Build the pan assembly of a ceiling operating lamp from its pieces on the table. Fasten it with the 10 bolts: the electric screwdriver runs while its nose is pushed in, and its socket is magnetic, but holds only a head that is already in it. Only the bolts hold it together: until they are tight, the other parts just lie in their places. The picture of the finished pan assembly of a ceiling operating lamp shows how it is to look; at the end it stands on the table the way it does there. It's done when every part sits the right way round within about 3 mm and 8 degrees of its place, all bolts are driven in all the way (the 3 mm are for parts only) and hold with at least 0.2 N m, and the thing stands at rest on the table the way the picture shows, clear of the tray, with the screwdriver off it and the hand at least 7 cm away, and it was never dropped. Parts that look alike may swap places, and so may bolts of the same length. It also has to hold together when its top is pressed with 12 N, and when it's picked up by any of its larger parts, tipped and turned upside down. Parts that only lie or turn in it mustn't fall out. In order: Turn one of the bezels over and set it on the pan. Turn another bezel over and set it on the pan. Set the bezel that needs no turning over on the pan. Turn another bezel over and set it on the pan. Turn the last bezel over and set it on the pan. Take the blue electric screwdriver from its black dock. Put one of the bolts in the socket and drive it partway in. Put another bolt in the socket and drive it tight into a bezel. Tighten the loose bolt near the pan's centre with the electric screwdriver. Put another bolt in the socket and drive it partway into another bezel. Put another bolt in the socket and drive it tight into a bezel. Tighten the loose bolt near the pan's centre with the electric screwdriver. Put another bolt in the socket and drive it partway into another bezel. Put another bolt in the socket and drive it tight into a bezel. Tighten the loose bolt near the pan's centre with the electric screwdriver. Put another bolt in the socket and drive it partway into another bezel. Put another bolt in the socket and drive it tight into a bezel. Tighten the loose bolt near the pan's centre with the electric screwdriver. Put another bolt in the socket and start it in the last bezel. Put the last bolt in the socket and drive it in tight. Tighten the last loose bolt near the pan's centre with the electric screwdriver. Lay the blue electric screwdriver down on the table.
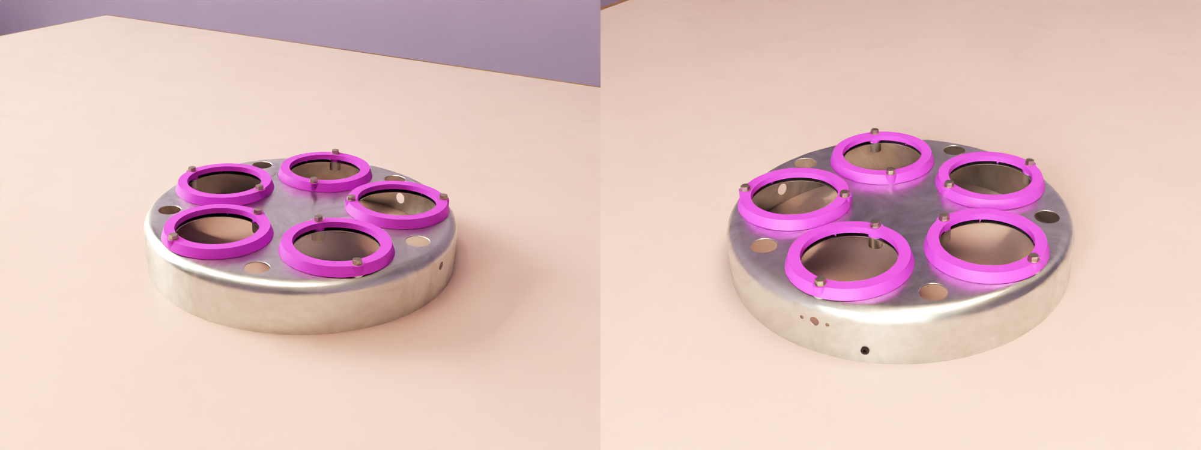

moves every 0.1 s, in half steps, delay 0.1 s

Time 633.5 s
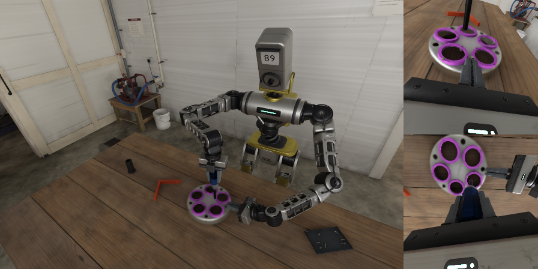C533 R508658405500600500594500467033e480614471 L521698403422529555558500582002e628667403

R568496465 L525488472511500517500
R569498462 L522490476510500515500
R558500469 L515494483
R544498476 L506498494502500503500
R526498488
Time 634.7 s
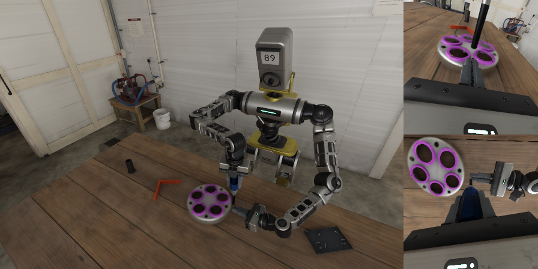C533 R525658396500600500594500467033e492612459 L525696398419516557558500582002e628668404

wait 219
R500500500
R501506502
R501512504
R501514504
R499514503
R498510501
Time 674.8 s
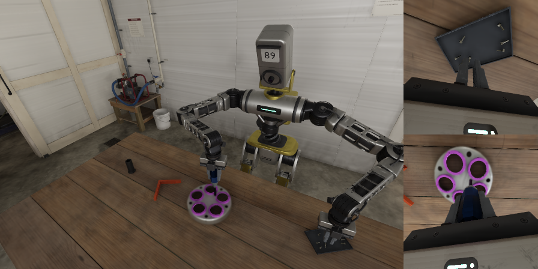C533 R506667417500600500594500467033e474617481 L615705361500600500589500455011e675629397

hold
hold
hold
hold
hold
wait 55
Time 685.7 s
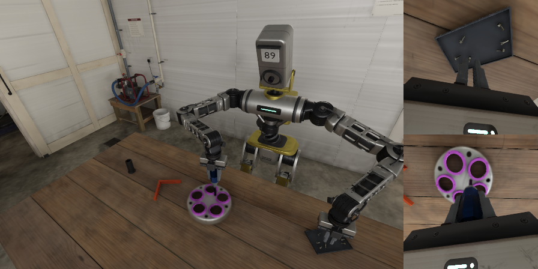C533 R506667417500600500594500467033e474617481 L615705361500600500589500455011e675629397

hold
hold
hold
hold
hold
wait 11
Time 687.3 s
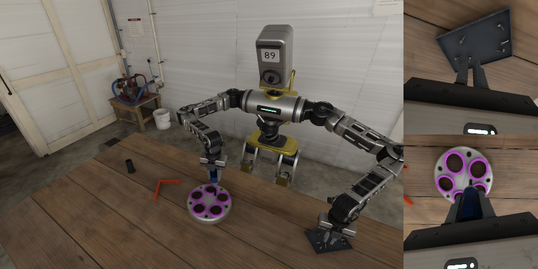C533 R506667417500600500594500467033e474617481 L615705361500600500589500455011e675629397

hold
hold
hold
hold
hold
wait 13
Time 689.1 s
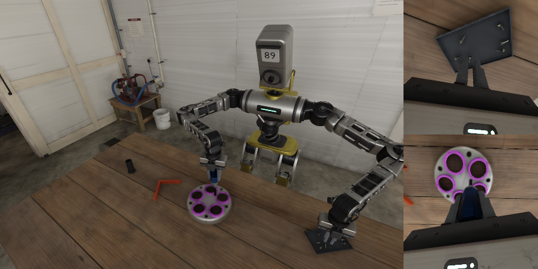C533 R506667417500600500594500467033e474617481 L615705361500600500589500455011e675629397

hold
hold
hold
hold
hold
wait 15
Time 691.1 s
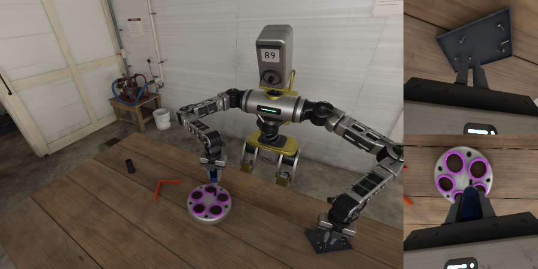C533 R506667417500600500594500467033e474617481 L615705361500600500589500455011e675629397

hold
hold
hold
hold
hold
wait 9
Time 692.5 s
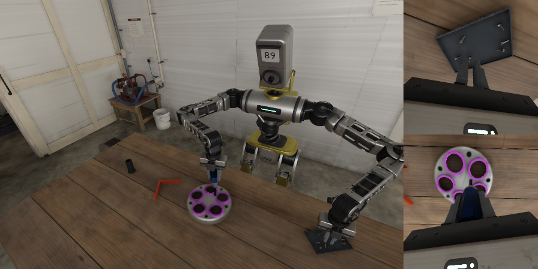C533 R506667417500600500594500467033e474617481 L615705361500600500589500455011e675629397

hold
hold
hold
hold
hold
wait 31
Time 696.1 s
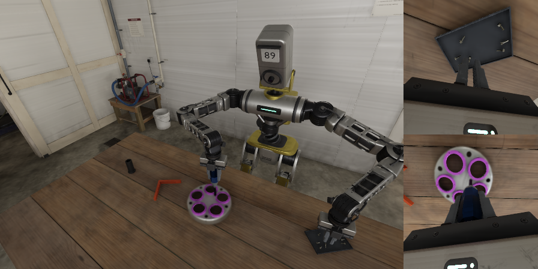C533 R506667417500600500594500467033e474617481 L615705361500600500589500455011e675629397

hold
hold
hold
hold
hold
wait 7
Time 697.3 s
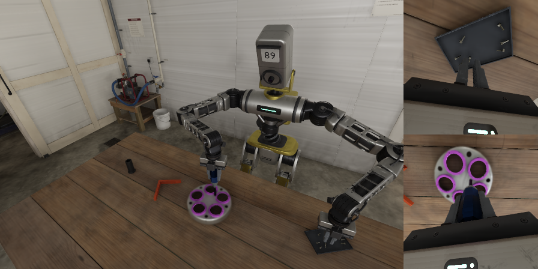C533 R506667417500600500594500467033e474617481 L615705361500600500589500455011e675629397

R501500502 L498506501500498500500
R502504503 L498520504500492500500
R503506505 L499528503500488500500
R503506505 L498524501
R503506505 L499514498
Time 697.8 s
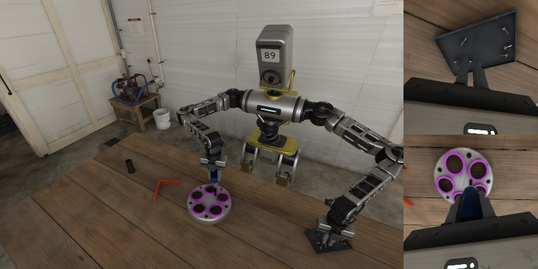C533 R506669418500600500594500467033e474618482 L615709361500600500592500461011e673631397

R502506503 L500508500
R503504501 L500506500
R502502499 L500506500
R502502499 L500504500
R502500499 L501504502
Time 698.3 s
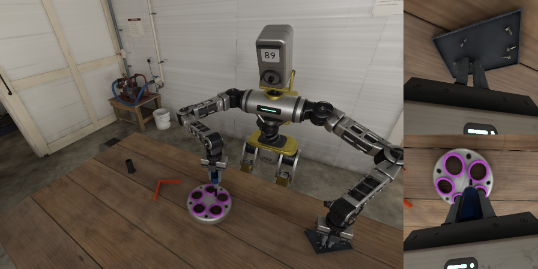C533 R507670418500600500594500467033e474619482 L615711361500600500592500460011e673632396

R503500501
R504500502
R502500503
R498500504
R497498502
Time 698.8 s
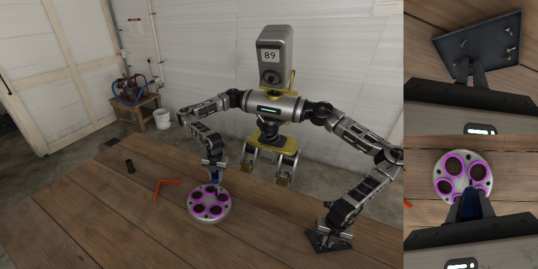C533 R507671418500600500594500467033e474619482 L615711361500600500592500460011e673632397

R496496498
R497496495
R498496494
R501498494
R507498496
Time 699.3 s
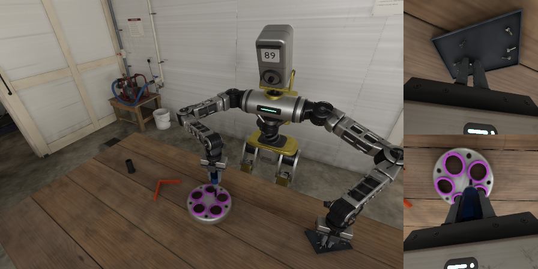C533 R507670417500600500594500467033e474619482 L615711361500600500592500460011e673632397

R507498500
R503498505
R500498507
R498500504
R497500499
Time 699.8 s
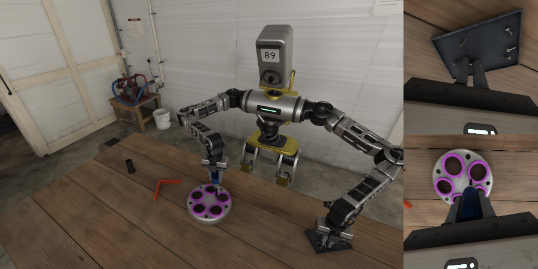C533 R507671418500600500594500467033e474619482 L615711361500600500592500460011e673632397

hold
hold
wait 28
L500500500500500500497
L500502500
L499502498500500500497
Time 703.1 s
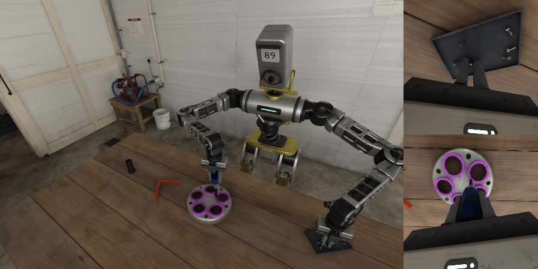C533 R507671418500600500594500467033e474619482 L615711361500600500592500460007e673632397

hold
L500502500
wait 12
L501496502500496500500
R500500500 L501486502500490500500
R500502500 L503480501500478500500
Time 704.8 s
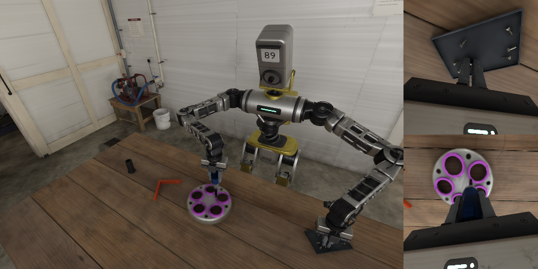C533 R507671418500600500594500467033e474619482 L615711362500600500593500462006e673631397

R498502501 L503486501500460500500
R498502501 L504494502500450500500
R501502502 L505500504500446500500
R501502502 L507502503500454500500
L504506502500468500500
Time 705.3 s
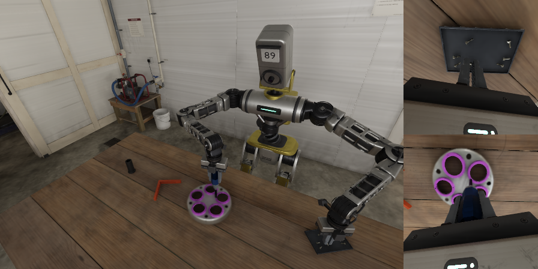C533 R507672418500600500594500467033e474620482 L616709362500600500600500501006e675631397

R500500500 L503512501500482500500
L500516500
L498514501
hold
L500502500500500500505
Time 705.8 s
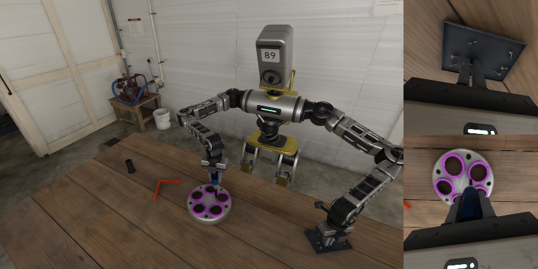C533 R507672418500600500594500467033e474620482 L616711362500600500599500512006e674632398

hold
hold
hold
hold
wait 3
L499498496
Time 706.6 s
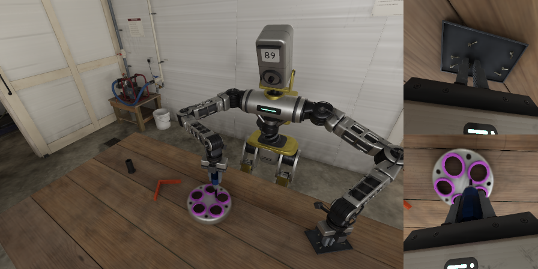C533 R507672418500600500594500467033e474620482 L616712362500600500599500512011e674632398

L501498487
L502498484
L501500487
L501500490
L501502494
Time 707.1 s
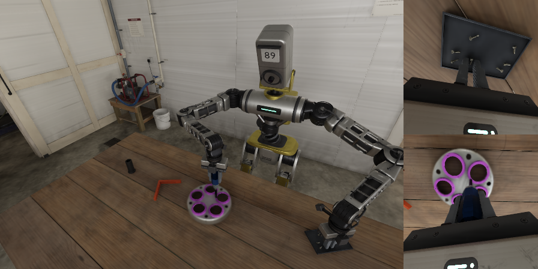C533 R507672418500600500594500467033e474620482 L617711359500600500599500512011e673633397

hold
hold
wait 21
L500502500500500500489
hold
L498504501
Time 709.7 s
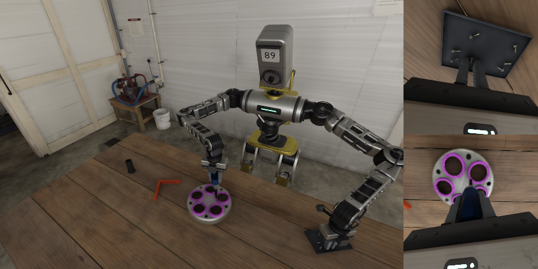C533 R507672418500600500594500467033e474620482 L617712359500600500599500512002e673633397

hold
hold
hold
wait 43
R500502500 L500490500
R499502498 L498470501
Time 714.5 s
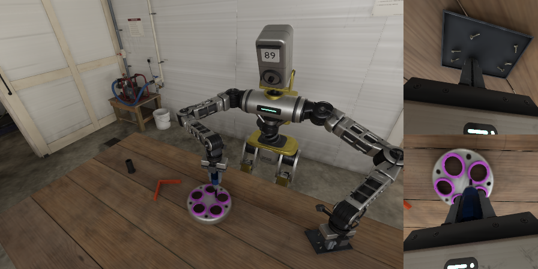C533 R507672418500600500594500467033e474620482 L616711359500600500599500512002e673633397

L479452509504496507500
R502502499 L452444522512488514500
R503502501 L425454532518482520500
L409472540521478525500e477506487
R501502502 L402488548525476527500
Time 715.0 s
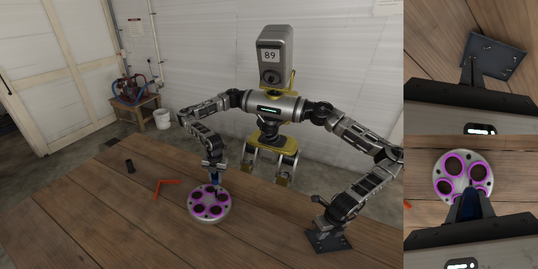C533 R507672418499600500594501467033e474620482 L602700366486598510596511525002e671631395

R499502503 L399492550526474526500
R498502501 L399492550528476525500
R497502499 L400490549528476525500
L402488548531476525500
R499506498 L401488546531478522500
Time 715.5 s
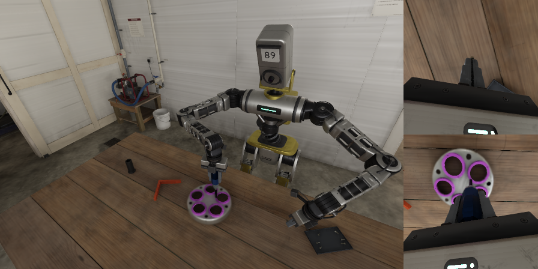C533 R507672418500600500594500467033e474620482 L576697379460587529584522550002e662639393

R500508500 L400490544531480522500e456532495
R500508500 L398492541533480521500
R500508500 L398490541535480520500
L399490547535482520500
L400492549535484520500
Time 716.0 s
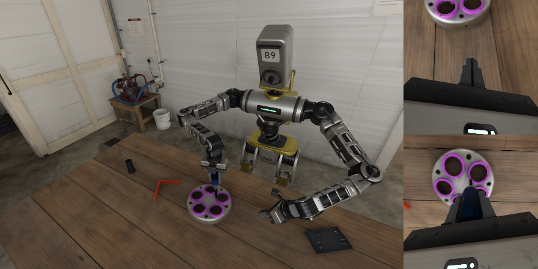C533 R507673418500600500594500467033e474620482 L548694391439566544569517570002e648649393

L405492548536484519500
L408492546537486516500
L412494541536488515500
L425506535527492511500
R499508498 L445520529516494506500e455522520
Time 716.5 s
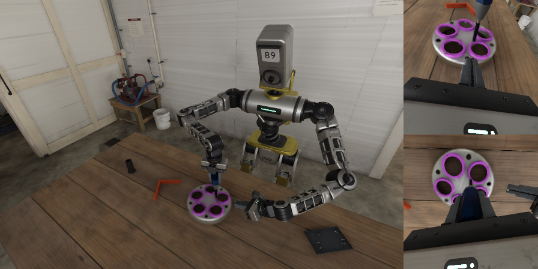C533 R507673418500600500594500467033e474620482 L525693403426540553559502581002e632661399

L464530521508496504500
R502508499 L472534516
L481530510
R501506502 L490524507
L498520501
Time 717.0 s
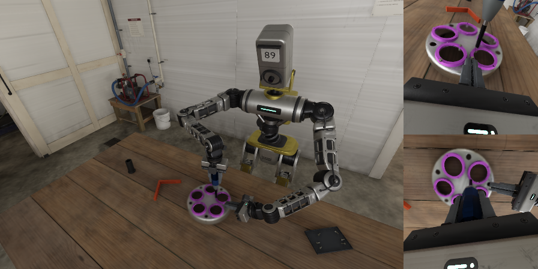C533 R507673418499600500594500467033e474620482 L518701407424537554558500582002e625664403

R500506500 L500518500
L499514498
hold
L500516500498500497500
R498504501
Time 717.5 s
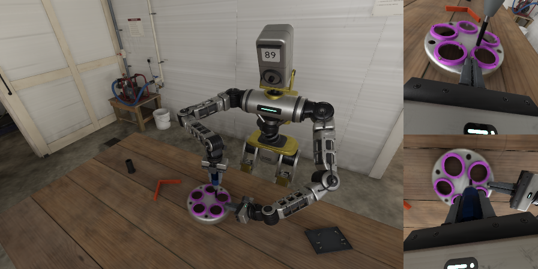C533 R507673418499600500594501467033e474620482 L518701407424536554558500581002e624665404

R500502500
R500500500
hold
hold
R500502500
hold
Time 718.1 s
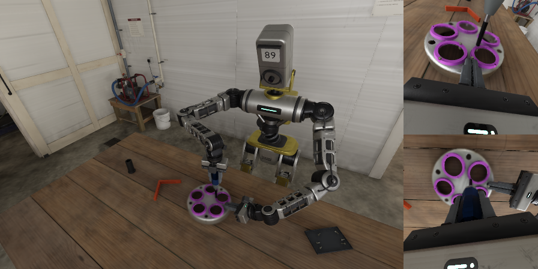C533 R507672418499600499594501467033e474620482 L518702407424536554558501581002e624665404

hold
hold
L502514499
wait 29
R500500500
R501496502
R501492502
R500486500
R500478500
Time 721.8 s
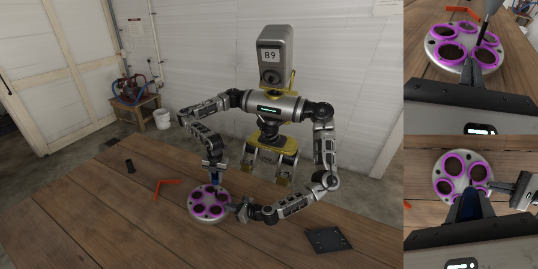C533 R507672419499600499594500467033e474620483 L518702407424536554558501581002e624665404

R499472498
R499476498
hold
R497496499
hold
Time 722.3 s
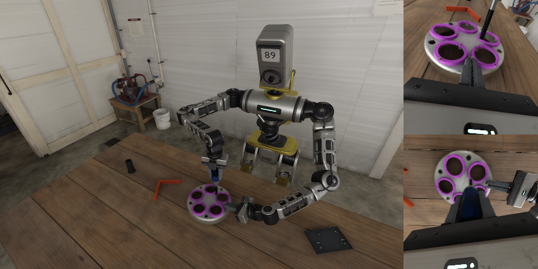C533 R507667419500600500594500467033e474618482 L518702407424536554558501581002e624665404

hold
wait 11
R499496498 L502512499
R501478497 L502502499
R503458493 L505488497501500497500
R518450476 L513480487504500507500
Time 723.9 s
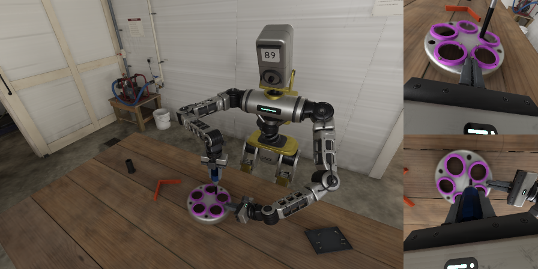C533 R507665418500600500594500467033e474616482 L518701407424537554558500581002e625665403

R535458458 L521478477509500513500
R544474447e536478443 L527484468511500517500
R548488445 L527484468512500518500
R551496443 L523488473513500516500
R551498443 L518490476510500512500e495496503
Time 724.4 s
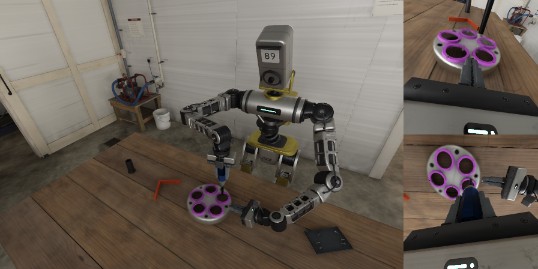C533 R517657406500600500594500467033e484612467 L524697400420522556558500582002e628667405

R542500451 L510496486505500508500
R532502465 L504498495
R518502481
hold
hold
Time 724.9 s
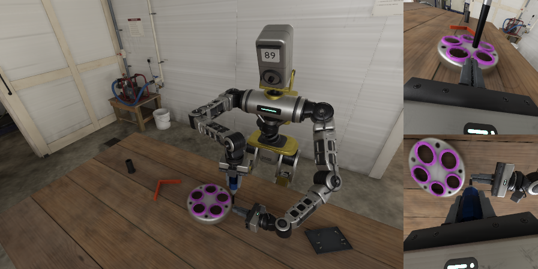C533 R525658396500600500594500467033e492612460 L526696397419516557558500582002e627666405

hold
hold
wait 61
R501502502
R502508503
R502514503
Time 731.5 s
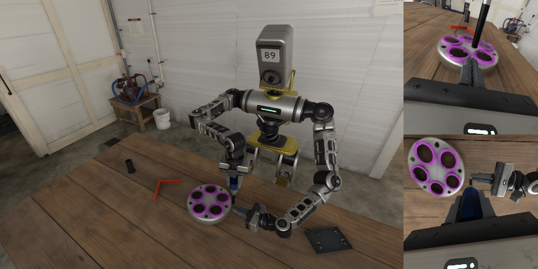C533 R526658397500600500594500467033e491612460 L526696397419516557558500582002e627666405

R500516500
R500516500
R500510500 L500498500
R502506499
R502502499
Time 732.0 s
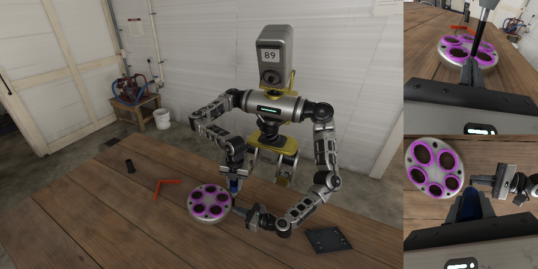C533 R526662397500600500594500467033e491614460 L526695397419516557558500582002e627666405

R501504502
R500504500
R500508500
R500510500
R500512500
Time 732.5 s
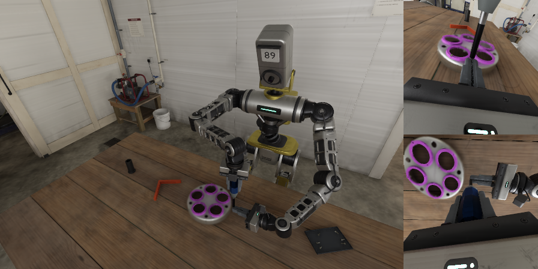C533 R526664397500600500594500467033e491615460 L526696397420517557558500582002e627666405

R498512501
R498512501
hold
hold
hold
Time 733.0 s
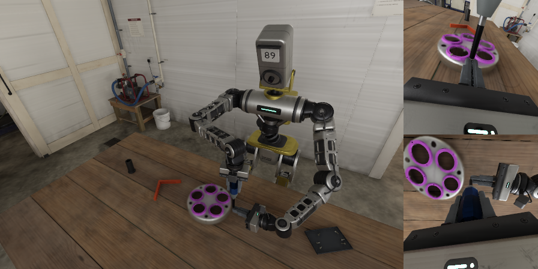C533 R526665397500600500595500467033e491615460 L526696397420518557558500582002e627666405

R501504502
R500500500
R500496500
R500496500
hold
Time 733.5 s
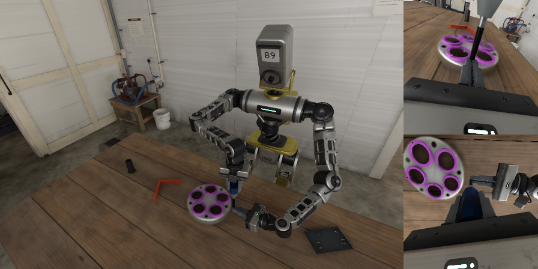C533 R526664397500600500594500467033e491615460 L525696397420517557558500582002e627666405

hold
hold
hold
hold
R500500500
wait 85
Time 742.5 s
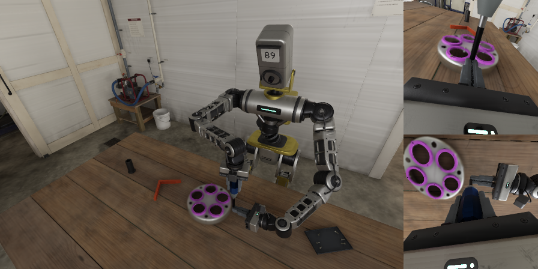C533 R526664397500600500594500467033e491615460 L526696397419517557558500582002e627666405

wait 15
L500500500500500500514
L500500500500500500509
hold
hold
hold
R498490508 L513494494
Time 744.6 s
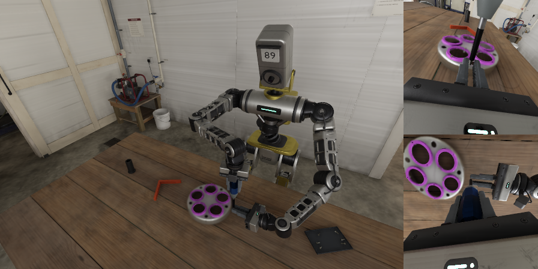C533 R526664397500600500594500467033e491615460 L525695397419517557558500582011e627666405

R497482521 L528486484496502501500
R495488544 L544484476475506502500
R492504568 L555488474451510501500
R491516580 L558496476433516501500
R493518576e457508552 L556506483422524501500
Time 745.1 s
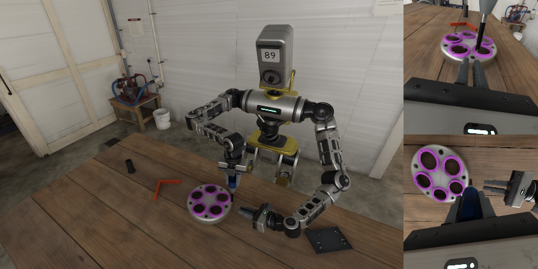C533 R524664408500600499594500467033e482617469 L536693392422530555562520576011e639661400

R493514559 L554512484418534499500
R495510539 L556512483420540498500
R495506522 L558512483425544494500
L559508485428548492500
L557506484432554492500
